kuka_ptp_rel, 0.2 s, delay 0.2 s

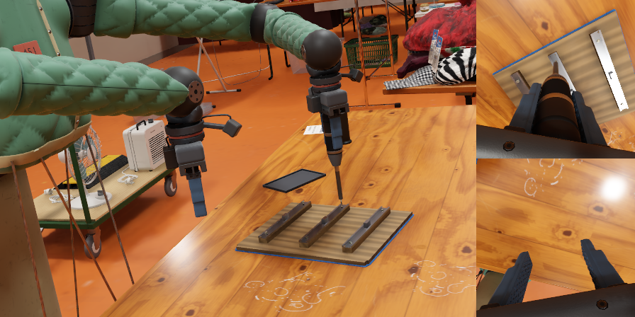R joints 94 54 -112 127 -100 74 44, 600 -212 202, 0 0 -100, 50 -87 0, 60. L joints 69 47 -80 108 75 -89 99, 737 203 183, 0 1 -100, 64 -77 -1, 35. Torso joints 758. Camera 1190 -1274 635, -41 87 -29, 91 38 -15

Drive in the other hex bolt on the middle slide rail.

L: PTP_REL {A1 -0.08, A2 0.03, A3 -0.02, A4 -0.04, A5 -0.07, A6 0.08, A7 -0.06}
L: GRIP(25.2)
